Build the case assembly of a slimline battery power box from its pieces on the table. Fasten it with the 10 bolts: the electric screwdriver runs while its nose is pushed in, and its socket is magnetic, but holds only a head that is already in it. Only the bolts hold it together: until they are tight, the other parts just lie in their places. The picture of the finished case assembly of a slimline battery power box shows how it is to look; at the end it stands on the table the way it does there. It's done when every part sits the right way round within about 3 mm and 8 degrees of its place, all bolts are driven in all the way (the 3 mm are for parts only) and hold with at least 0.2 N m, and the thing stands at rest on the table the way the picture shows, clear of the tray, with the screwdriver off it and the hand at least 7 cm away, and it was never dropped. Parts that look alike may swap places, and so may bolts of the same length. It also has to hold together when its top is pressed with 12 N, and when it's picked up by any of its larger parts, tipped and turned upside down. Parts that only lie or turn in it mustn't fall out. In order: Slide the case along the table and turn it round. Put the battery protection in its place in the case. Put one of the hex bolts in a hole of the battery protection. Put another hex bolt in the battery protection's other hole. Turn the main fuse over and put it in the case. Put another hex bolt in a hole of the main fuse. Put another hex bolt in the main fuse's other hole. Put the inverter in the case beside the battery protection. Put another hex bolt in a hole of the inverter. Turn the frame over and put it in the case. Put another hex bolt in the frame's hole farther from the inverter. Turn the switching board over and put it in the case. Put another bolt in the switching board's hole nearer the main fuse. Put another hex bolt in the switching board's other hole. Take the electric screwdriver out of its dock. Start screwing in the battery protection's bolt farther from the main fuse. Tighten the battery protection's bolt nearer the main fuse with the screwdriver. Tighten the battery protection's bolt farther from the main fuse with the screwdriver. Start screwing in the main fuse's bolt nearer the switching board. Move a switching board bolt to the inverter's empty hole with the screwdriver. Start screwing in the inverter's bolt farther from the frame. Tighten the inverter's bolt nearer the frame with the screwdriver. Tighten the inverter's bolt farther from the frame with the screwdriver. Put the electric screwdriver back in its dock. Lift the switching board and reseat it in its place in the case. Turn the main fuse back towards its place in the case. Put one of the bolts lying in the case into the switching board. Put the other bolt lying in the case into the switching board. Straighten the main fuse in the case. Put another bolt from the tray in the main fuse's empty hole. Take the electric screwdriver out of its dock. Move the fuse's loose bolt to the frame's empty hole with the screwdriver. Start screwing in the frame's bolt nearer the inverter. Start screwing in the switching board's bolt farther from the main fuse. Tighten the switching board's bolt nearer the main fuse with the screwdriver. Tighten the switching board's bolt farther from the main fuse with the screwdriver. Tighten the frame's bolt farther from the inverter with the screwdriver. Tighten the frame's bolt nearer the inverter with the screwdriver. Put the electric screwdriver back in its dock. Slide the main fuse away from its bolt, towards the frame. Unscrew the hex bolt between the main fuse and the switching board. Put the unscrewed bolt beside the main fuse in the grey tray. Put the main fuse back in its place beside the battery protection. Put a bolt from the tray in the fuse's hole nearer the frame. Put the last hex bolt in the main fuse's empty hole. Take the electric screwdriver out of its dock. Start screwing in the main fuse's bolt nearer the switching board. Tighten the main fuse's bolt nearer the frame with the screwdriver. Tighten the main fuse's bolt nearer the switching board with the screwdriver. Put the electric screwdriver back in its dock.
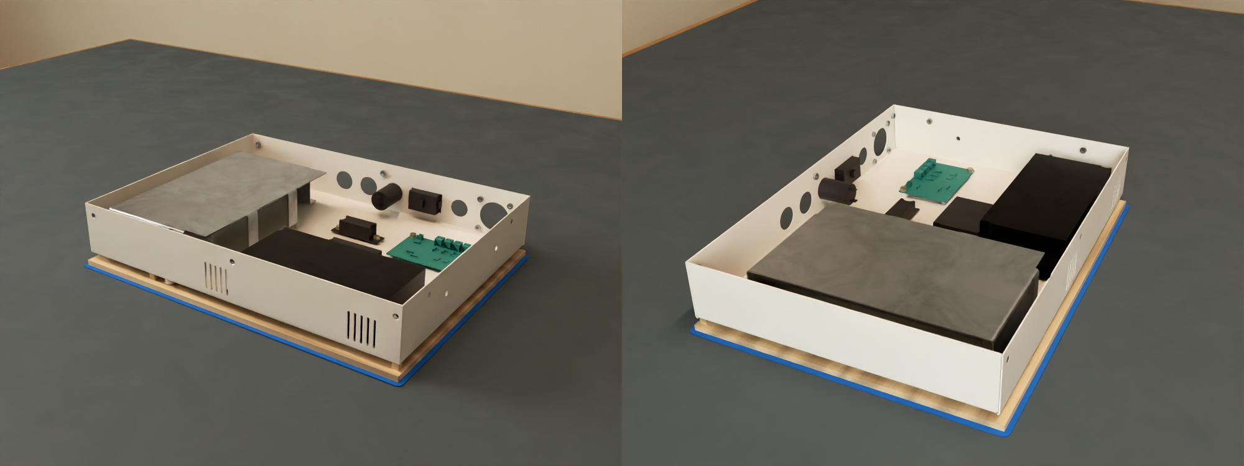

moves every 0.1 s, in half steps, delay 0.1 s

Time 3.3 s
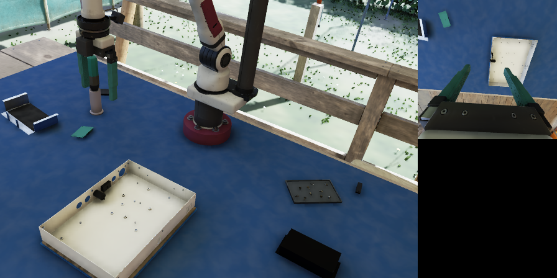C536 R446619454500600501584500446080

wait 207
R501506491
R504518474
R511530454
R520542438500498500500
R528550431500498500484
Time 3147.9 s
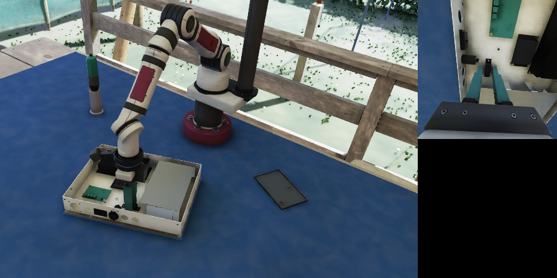C536 R467690430500600501519499598021

hold
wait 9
R500498500
R500486500
R499472502
R496468502
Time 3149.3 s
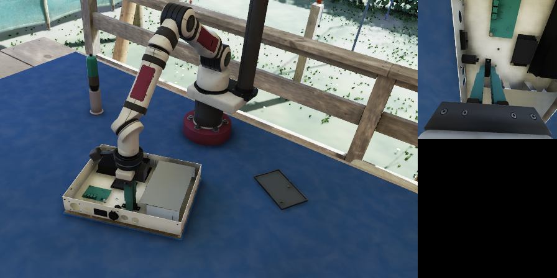C536 R467689430500600500519500598012

R494472505
R485476514
R478482524
R475494524
R478510524
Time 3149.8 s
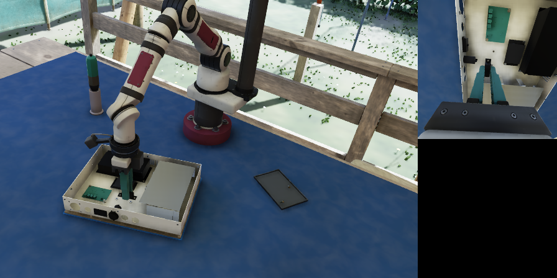C536 R464682433500600500519500598012

R487518515
R494520505
R498514499
R500504500500502500500
R500500500
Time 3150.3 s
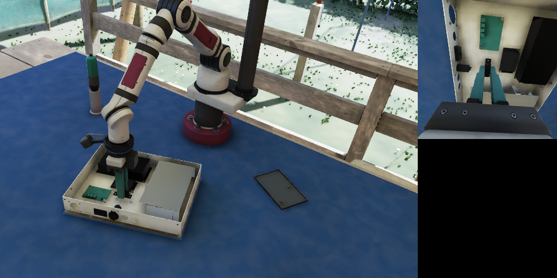C536 R461685436500600501519499598012

hold
hold
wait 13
R500504500
R500508500
R501510498
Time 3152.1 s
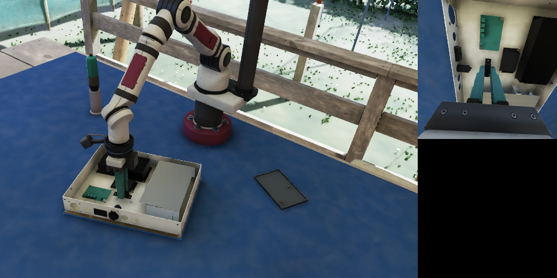C536 R461686436500600501520499598012

R501510498
R501508498
R501506498
R501506498
R502506501
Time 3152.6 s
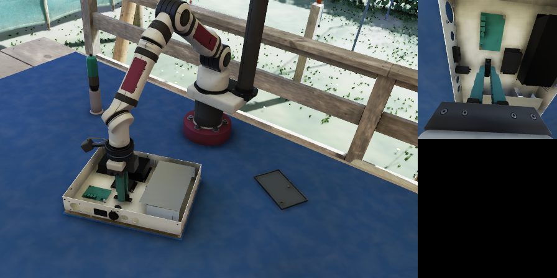C536 R461688436500600501520499598012

R502504501
R500504500
hold
R500504500
hold
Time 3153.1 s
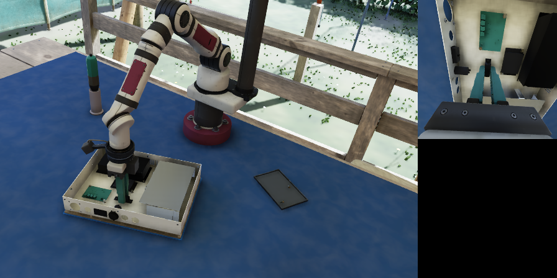C536 R461689436500600501520499598012

R502502501
R500504500
R500506500
R500500500
hold
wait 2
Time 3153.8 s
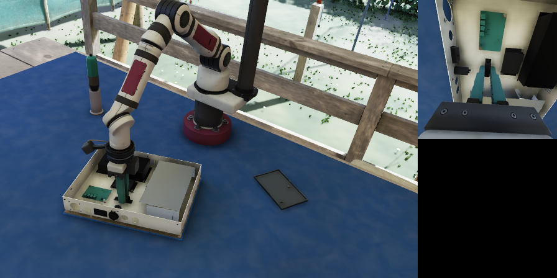C536 R461689436500600501520499598012

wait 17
R502500501
hold
hold
hold
hold
hold
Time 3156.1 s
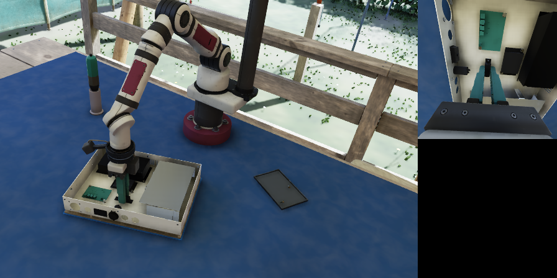C536 R462689436500600501520499598012

hold
hold
hold
hold
hold
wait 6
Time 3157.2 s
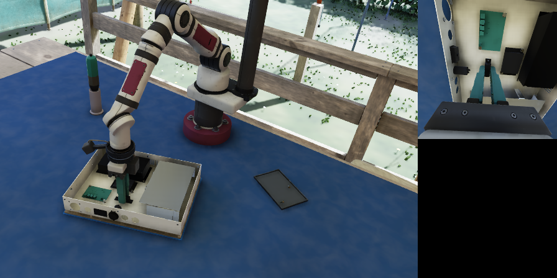C536 R462689436500600501520499598012

hold
hold
R499500502500498500515
R499500502500498500508
R500500500
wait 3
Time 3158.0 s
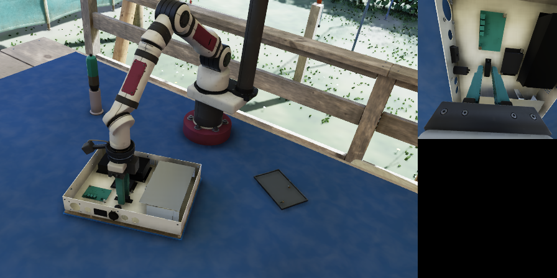C536 R461689436500600501519499598020

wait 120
R500486500
R502464501
R504444498
R509432491498500499507
R527432483495500496500
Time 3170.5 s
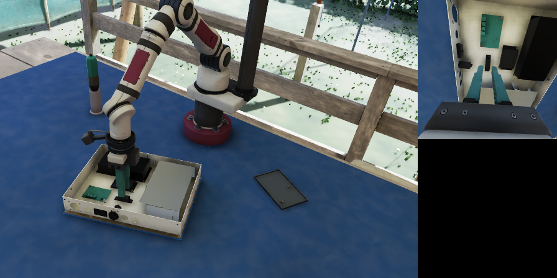C536 R462681436500600500519500598020

R556438471493500493528
R580458462493500490500
R593480457489502487519
R599496459488502486500
R603500461488502486500
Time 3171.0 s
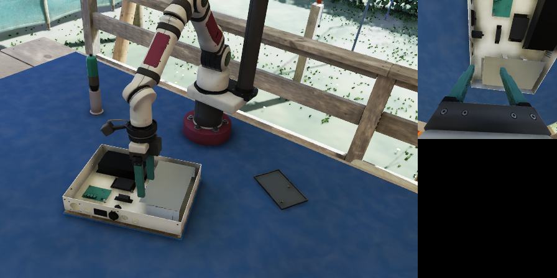C536 R480669427507599492520506598060

R605500465489502487500
R607500469491502486500
R608500474492504484500
R608500477490506483500
R607500482492506484500
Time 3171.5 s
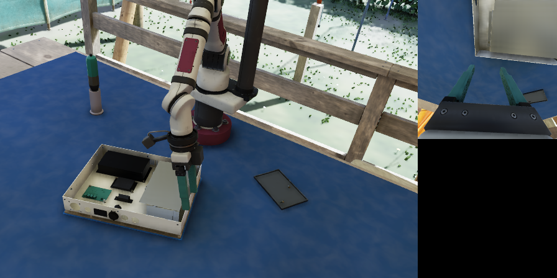C536 R509669418518597484524512596060

R609500486492506484500
R610500491493506485500
R610500498495506484500
R610498506496508485500
R607494513497510483500
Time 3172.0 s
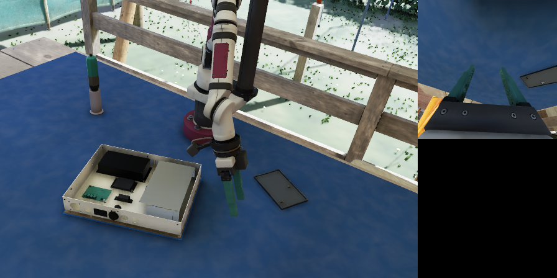C536 R538669416528593476531514594060

R606494520499510484500
R606496525499510484500
R602498532501510486500
R601500538502512487500
R598504546504514488500
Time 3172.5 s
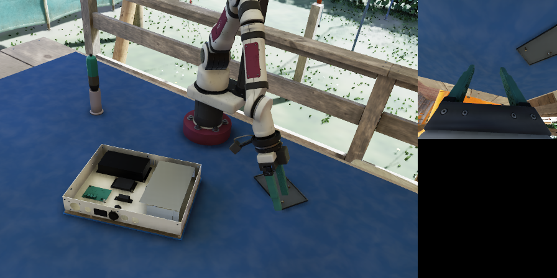C536 R566668423536589472542511590060

R593504553505514489500
R587508561507514487500
R579516568508514489500
R564524561509512491500
R546532549507508493500
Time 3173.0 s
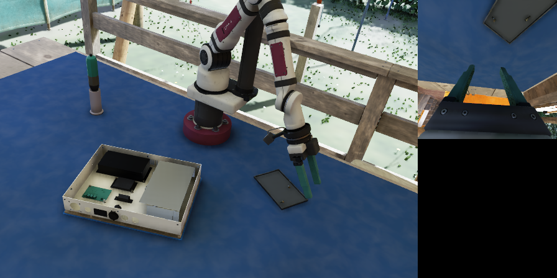C536 R589671438540587471555502584060

R529538536505504496500
R514538522504502498500
R503536512503502500500
R498534503
R496532499499502502500
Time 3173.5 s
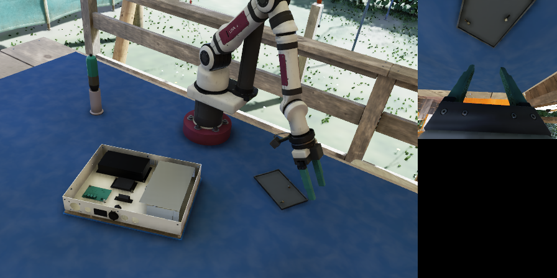C536 R595680445541587472558498581060

R495530496
R495526496499500502500
R497522498499500502500
R498514499
hold
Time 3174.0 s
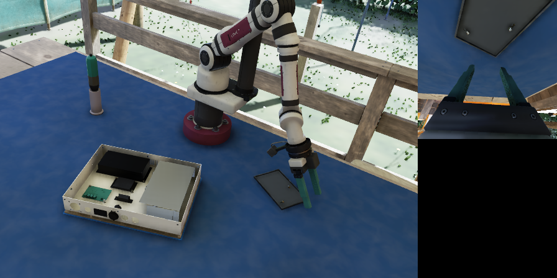C536 R594687444540587471559500581060

hold
R500500500
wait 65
R512498501498496499500
R533494502496488492500
R557486510496478485503
R581480522497468480500
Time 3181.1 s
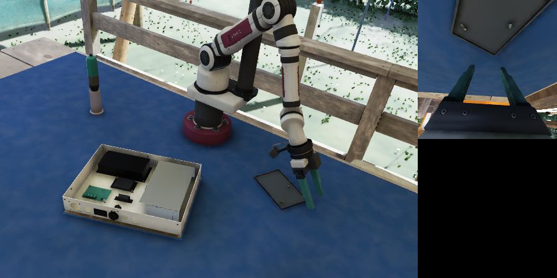C536 R597687444543586472556500583060

R593476535501460478487
R596476552505454476500
R586478572510450480466
R570484591513446485500
R551490604519442491481
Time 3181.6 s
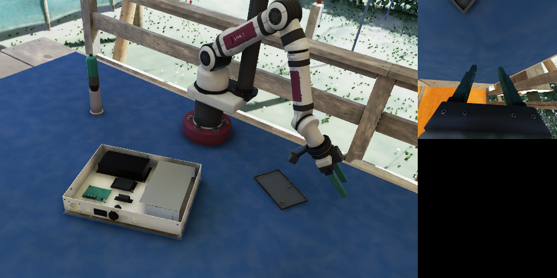C536 R620682456564576494521490597043

R526498610522442501500
R499504610525442510500
R472514600524442522500
R450520585519444531500
R433522565516450539500
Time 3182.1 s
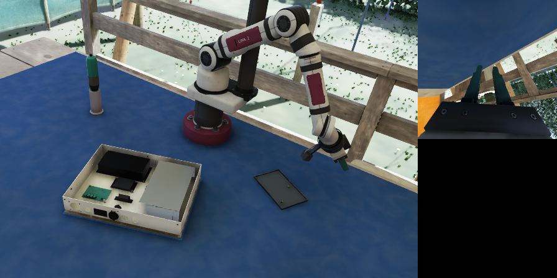C536 R624682484551576540472471592024

R419522543509456546500
R409520520502460551500
R404516499494464555500
R405510478486468557500
R412502458479472556500
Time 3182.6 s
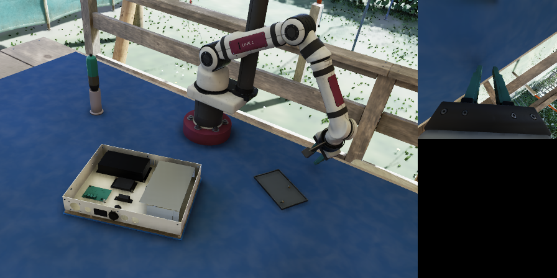C536 R602687493498584554457450575024

R418494443473478557500
R428486433467480555500
R438480423460484552500
R447482417453486548500
R459488413451488544500
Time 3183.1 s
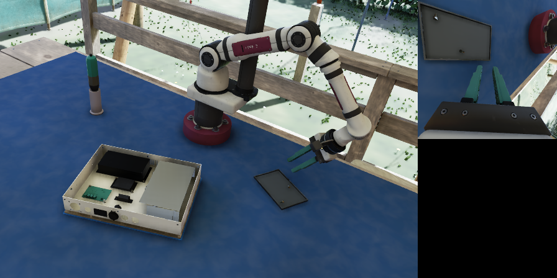C536 R582684477448581527467452581024

R470494412447488538500
R480502411443488535500
R490508419444488529500
R499508430452488522500
R503508448462490515500
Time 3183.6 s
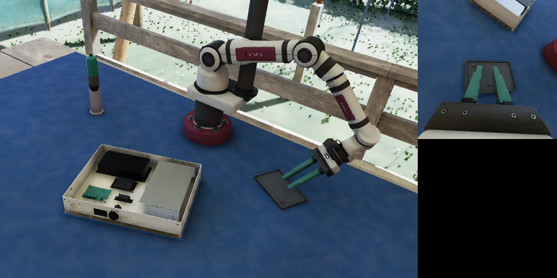C536 R575683454423562486470484594024

R502514470477492508500
R501516486488494503500
R500510493
hold
R500500500500500500500
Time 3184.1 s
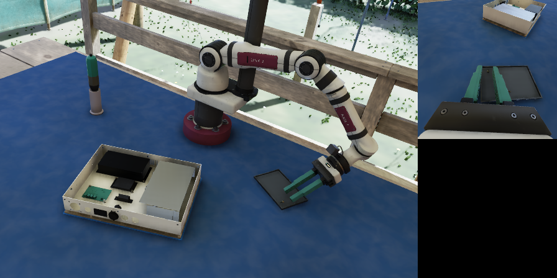C536 R575686446420552471466500594024

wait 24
R500502500500500500487
R498504503
R495508504
R493508503
R493508500
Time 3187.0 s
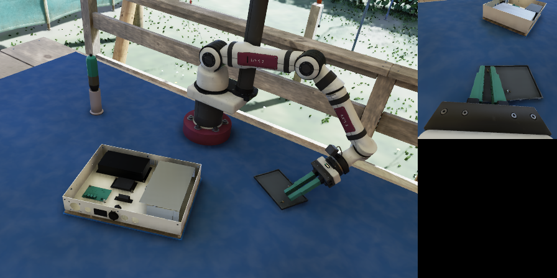C536 R575687447420552471466500594011

R494510498
R496512499
R496512499
R496510499
R496508499
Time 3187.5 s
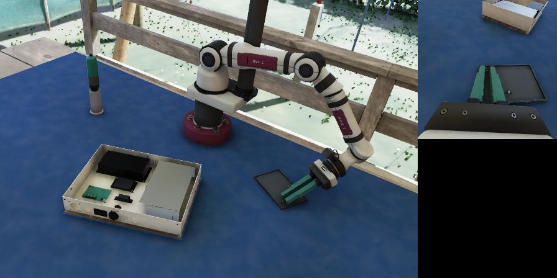C536 R573690447420552471466500594011

R496506499
R498504499
R498504499
hold
R497502500
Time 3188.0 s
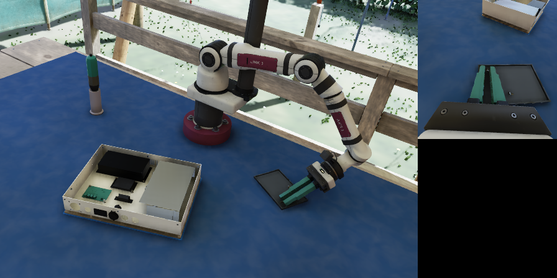C536 R573691446420552471466500594011

R497504500
R500500500
hold
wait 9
R500500500500500500489
hold
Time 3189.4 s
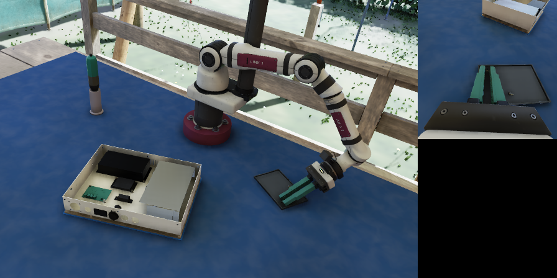C536 R572691446420552471466500594011

hold
hold
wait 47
R498488499
R497472498500502500500
R486470492494512495500
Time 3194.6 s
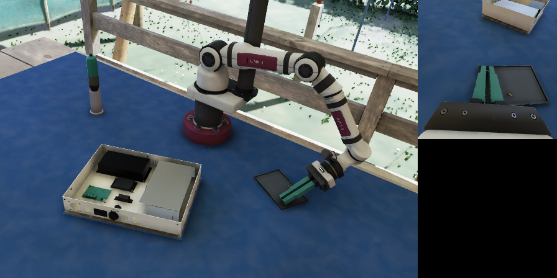C536 R572690446420553471466500594006

R471476479485522489500
R454482469477534484500
R443484463470542480500
R437484464467548481500
R434486465467550481500
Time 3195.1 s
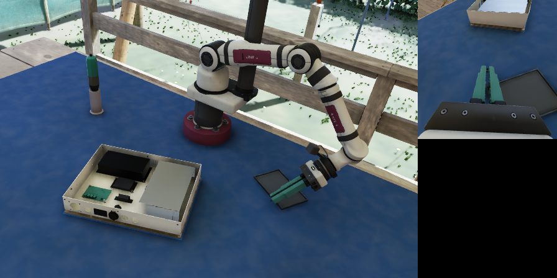C536 R561684439421559483495521598006

R433488466467550481500
R434488469467548484500
R433486473466550485500
R431486479466550485500
R430488484468550486500
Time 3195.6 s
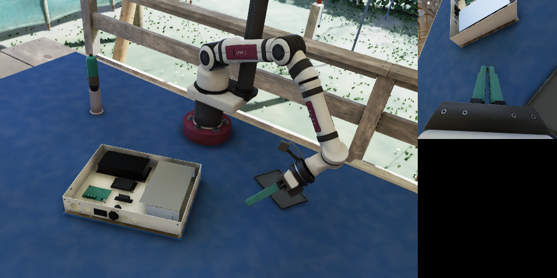C536 R543681431428570499543546577006

R432488488468552489500
R434486489468552489500
R433484491468552489500
R430484494469554492500
R431484497470554493500
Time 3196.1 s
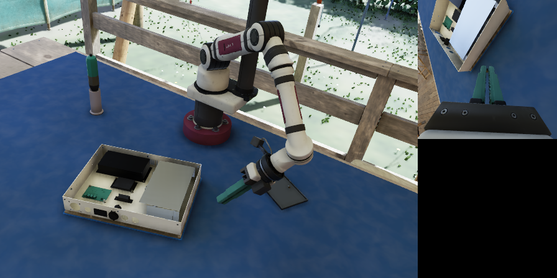C536 R524677428439579509577556531006

R431484499470554493500
R434486502469554495500
R436486503471554496500
R436484506471554496500
R436486510472554497500
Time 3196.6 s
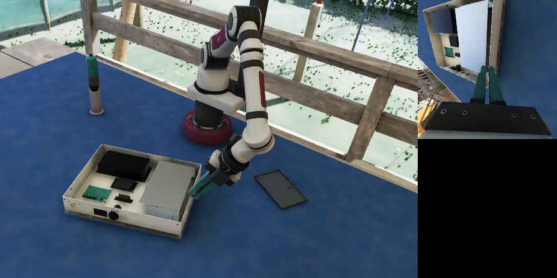C536 R506673428451586513582551473006

R436486510472556497500
R437486511472556497500
R439486513474554498500
R439488515474556498500
R440490518474556498500
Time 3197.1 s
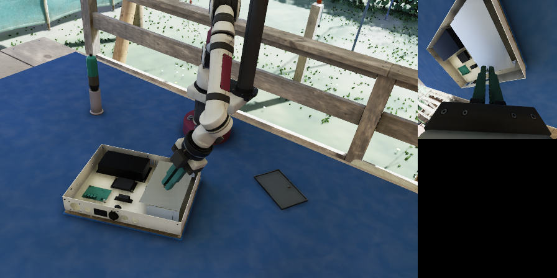C536 R489669431461591513556535424006

R439502520473556500500
R443516520474556501500
R448528521476556500500
R450536521476554500500
R458538521478550499500
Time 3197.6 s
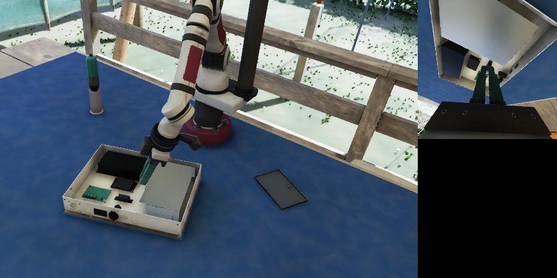C536 R473673437469595509508512401006

R467536518481542499500
R478530514488528499500
R489526509494514501500
R496518505497504500500
hold
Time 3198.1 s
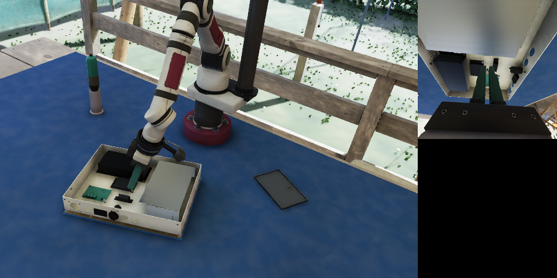C536 R466682441471596506480500402006

hold
hold
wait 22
R500502497
R502506487
R506510475
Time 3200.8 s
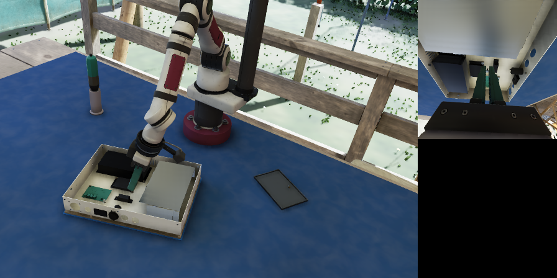C536 R466683440472596506480500402006

R507514470
R504518474
R502520484
R501518496
hold
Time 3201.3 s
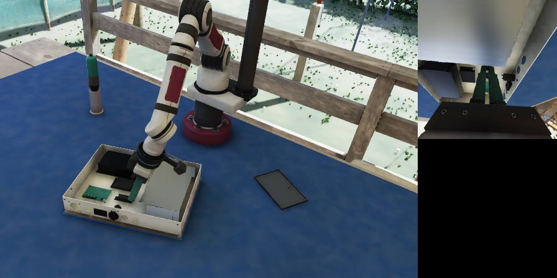C536 R468687434472596506480500402006

R500502500
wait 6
R500502500
R500504500
R500504500
R500504500
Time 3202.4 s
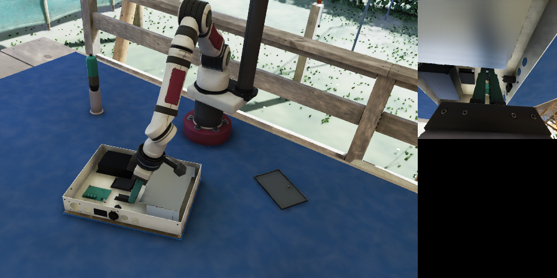C536 R468688434472596506480500402006

R500506500
hold
R500504500
R500504500
R500504500
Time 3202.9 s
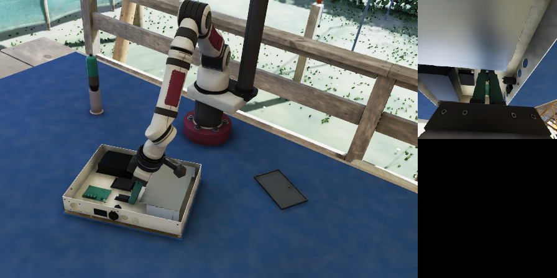C536 R468689434472596505480500402006

R500504500
R500506500
R500500500
hold
hold
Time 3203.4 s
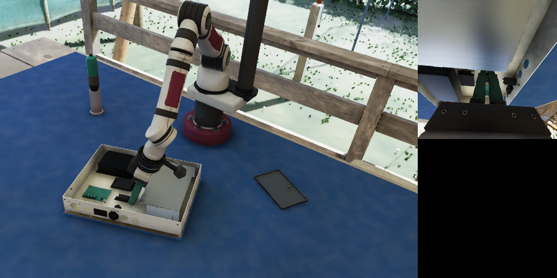C536 R468690434471596506480500402006

hold
hold
hold
hold
hold
hold
hold
R500502500
R498504499
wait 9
R500504500
hold
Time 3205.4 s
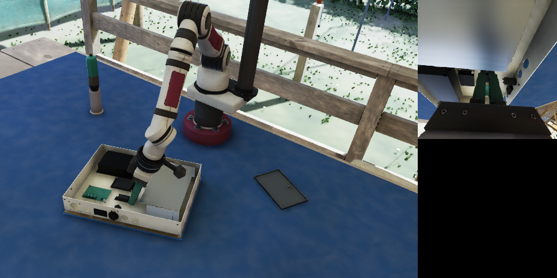C536 R468690434472596506480500402006

R500502500
hold
R500502500500500500514
R500502500500500500504
hold
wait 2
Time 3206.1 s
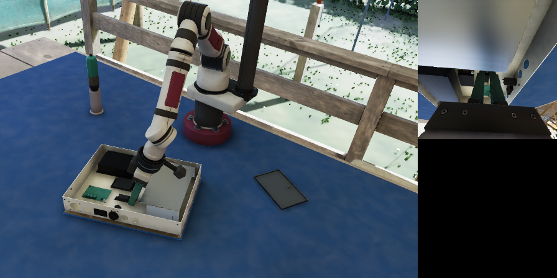C536 R468690435471596506480500402010

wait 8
R503492500
R507478500
R508470499
R508472499
R507480500
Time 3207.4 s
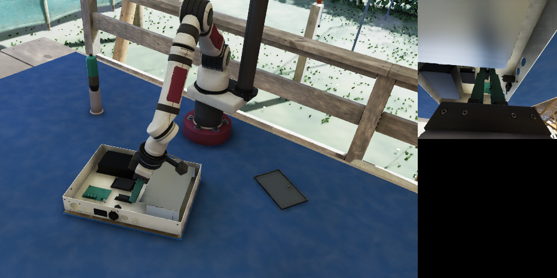C536 R469686434471596505481500402010

hold
hold
hold
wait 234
R500498500
R500480500
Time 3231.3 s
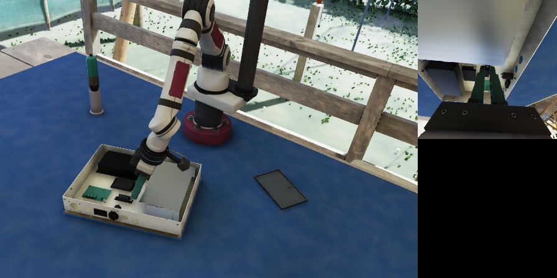C536 R470684434471596506480500402010

R501458498
R509442494501494498500
R520436490502488497513
R549446486505474496500
R578464485507458493540
